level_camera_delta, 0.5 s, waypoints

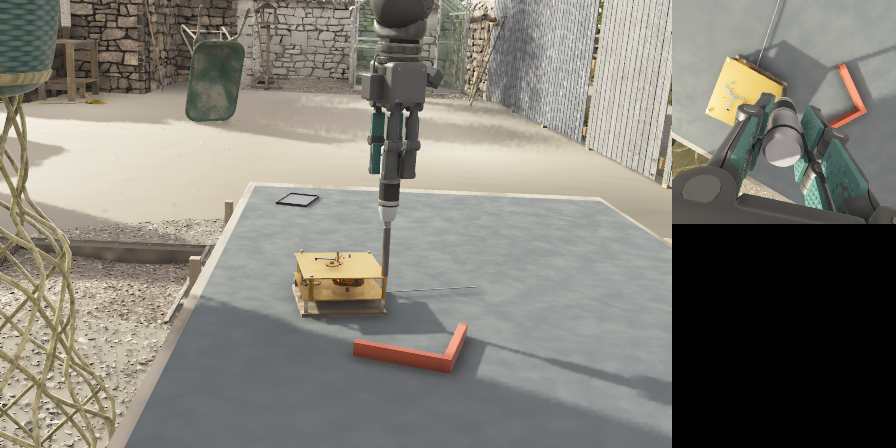R 91 192 1072, 1 100 0, 37 0 -93, 30. Camera 428, 1 26 97, 100 -5 0

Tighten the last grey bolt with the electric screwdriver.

R500504501500500500480
